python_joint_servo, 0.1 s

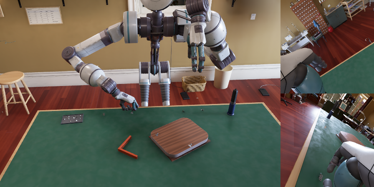R joints 27 69 -35 128 80 -44 -40, 429 -212 787, 2 9 -100, 26 96 10, 8, tips 25 37 133, 26 78 135, 9 54 93. L joints 103 20 -34 91 40 -115 36, 810 109 1339, 0 0 -100, -100 0 0, 119, tips 21 14 152, 30 -130 154, 6 -130 154. Torso joints 475. Base. Camera 1793 -144 1795, -85 0 -53, 2 100 -3
right.servo_j([0.479, 1.204, -0.617, 2.226, 1.394, -0.773, -0.692])
right.gripper.move(0.008)
right.move_thumb(0.025, 0.037, 0.133)
right.move_index(0.026, 0.078, 0.135)
right.move_middle(0.009, 0.054, 0.093)
left.servo_j([1.793, 0.343, -0.597, 1.585, 0.703, -2.011, 0.631])
left.gripper.move(0.119)
left.move_thumb(0.021, 0.014, 0.152)
left.move_index(0.030, -0.130, 0.154)
left.move_middle(0.006, -0.130, 0.154)
torso.move(0.475)
base.move(0.000, 0.000, 0.000)

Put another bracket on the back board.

right.servo_j([0.470, 1.202, -0.619, 2.234, 1.371, -0.765, -0.670])
